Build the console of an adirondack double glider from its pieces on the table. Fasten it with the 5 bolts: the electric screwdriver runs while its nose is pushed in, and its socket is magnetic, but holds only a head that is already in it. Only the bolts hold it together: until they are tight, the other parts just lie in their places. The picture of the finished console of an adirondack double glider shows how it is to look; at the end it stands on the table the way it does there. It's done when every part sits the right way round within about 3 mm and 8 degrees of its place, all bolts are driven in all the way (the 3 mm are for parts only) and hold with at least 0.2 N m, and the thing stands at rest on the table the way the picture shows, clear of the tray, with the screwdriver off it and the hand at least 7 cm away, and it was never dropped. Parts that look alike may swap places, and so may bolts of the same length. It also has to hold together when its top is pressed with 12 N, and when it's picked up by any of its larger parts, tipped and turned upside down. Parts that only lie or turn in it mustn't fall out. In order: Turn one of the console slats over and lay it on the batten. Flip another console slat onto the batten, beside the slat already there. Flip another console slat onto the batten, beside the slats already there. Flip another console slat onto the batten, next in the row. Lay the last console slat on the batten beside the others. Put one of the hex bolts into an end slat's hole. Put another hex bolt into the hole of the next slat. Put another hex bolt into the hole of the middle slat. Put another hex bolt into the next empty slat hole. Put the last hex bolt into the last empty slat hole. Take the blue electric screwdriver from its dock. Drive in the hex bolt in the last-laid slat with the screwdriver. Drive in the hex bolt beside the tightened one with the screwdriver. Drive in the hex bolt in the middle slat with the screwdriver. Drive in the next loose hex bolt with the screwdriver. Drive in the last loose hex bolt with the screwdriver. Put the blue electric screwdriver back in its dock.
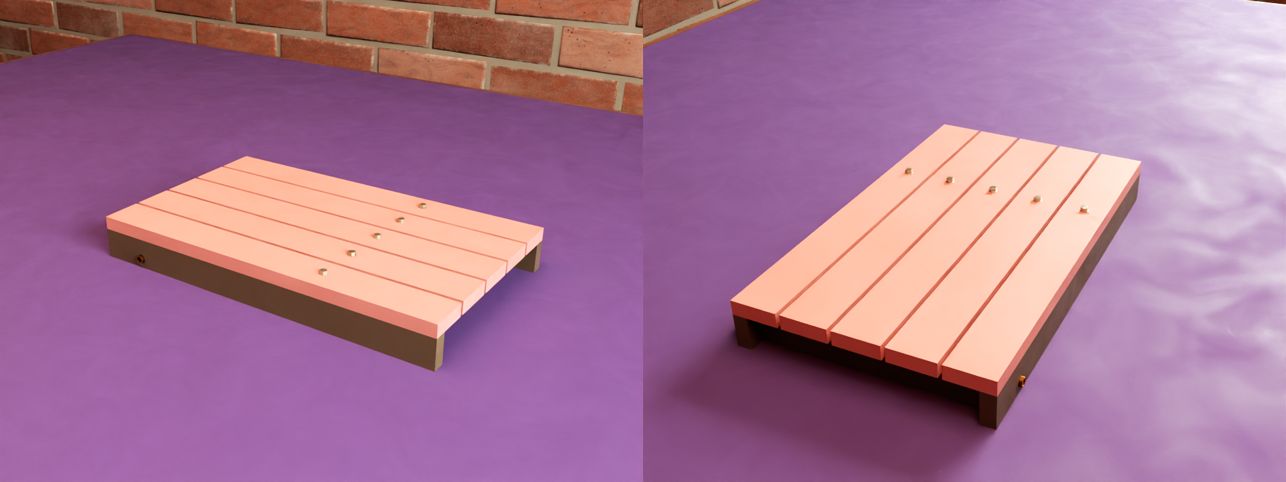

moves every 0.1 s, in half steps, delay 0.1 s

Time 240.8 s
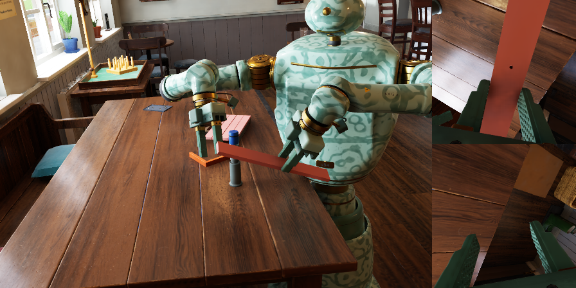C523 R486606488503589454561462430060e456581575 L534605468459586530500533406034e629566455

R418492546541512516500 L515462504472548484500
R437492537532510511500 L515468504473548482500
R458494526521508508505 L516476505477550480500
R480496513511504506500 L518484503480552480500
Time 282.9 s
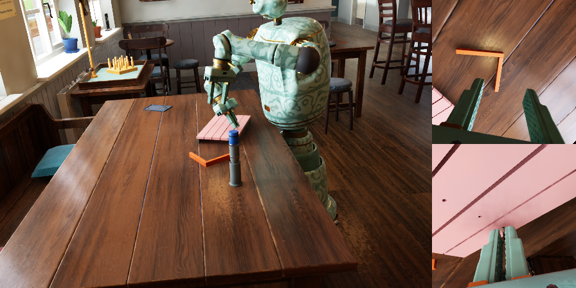C523 R512657670542582461572496569006e488625762 L492604597480598493414479453047e569564575

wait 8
R500498503
R500500503
R502502501
R501504498
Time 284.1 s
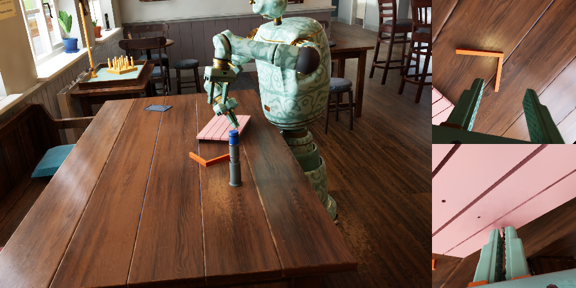C523 R512657670542582461572496569006e488625763 L492604597480598493414479453047e569564575

R500504500
R502504501
R502504501
hold
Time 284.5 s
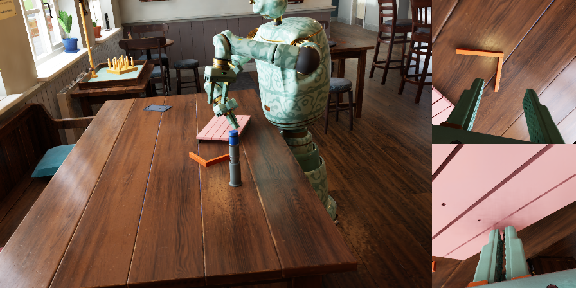C523 R512658670542582461572496569006e489625763 L492604597480598493414479453047e569564575

hold
R500500500
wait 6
R502500501500500500514
R502500501500500500510
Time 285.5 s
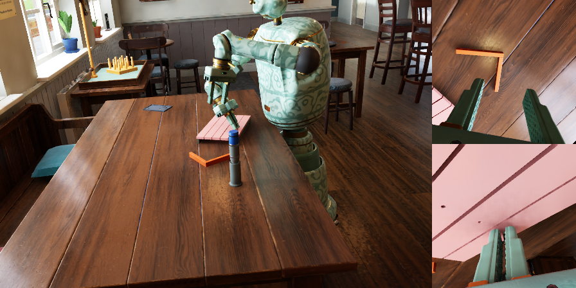C523 R512658670542582461572496569006e489625763 L492604597480598493414479453047e569564575

hold
hold
hold
hold
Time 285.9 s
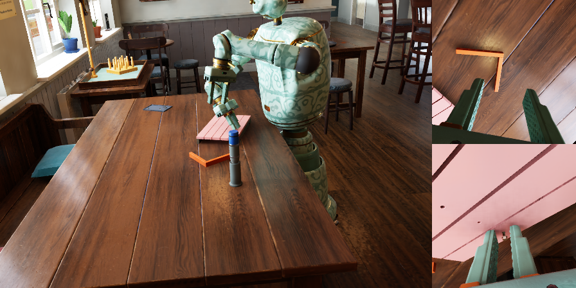C523 R512658670542582461572496569016e489625763 L492604597480598493414479453047e569564575

hold
hold
hold
hold
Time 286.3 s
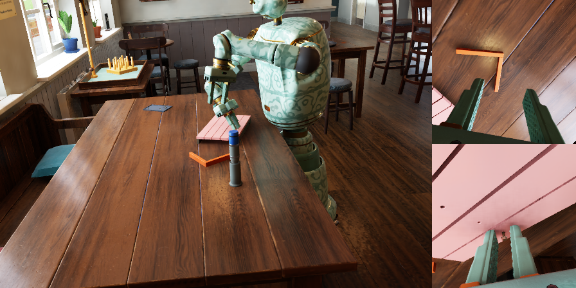C523 R512658670542582461572496569016e489625763 L492604597480598493414479453047e569564575

hold
hold
hold
hold
